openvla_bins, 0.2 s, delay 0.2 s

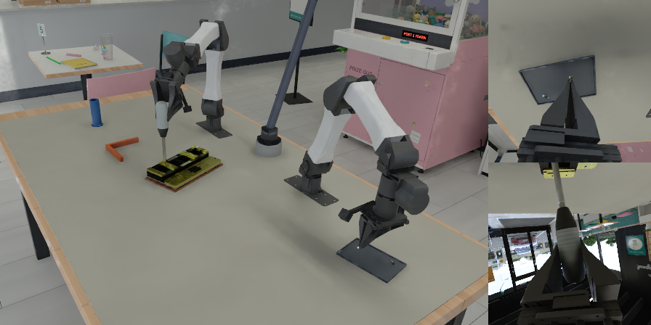R -261 -146 1411, -30 81 -51, 94 17 -28, 37. L 297 205 1100, -8 89 46, -35 -45 82, 2. Camera 723, 3 -89 -45

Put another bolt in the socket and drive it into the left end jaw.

128 128 128 128 128 128 92 102 120 137 131 143 151 0
